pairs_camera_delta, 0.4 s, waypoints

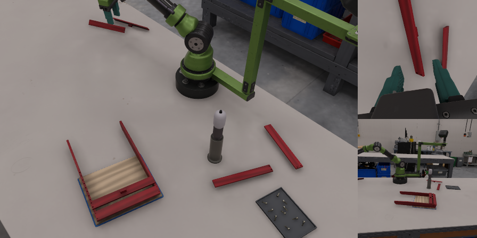R -294 -459 1581, 6 58 82, 37 -77 52, 50. Camera 910, 0 -68 -73

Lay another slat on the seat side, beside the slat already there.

position x=-13 y=+19 z=+42 rotation rx=-7.9 ry=-2.4 rz=+2.2 grip=-24
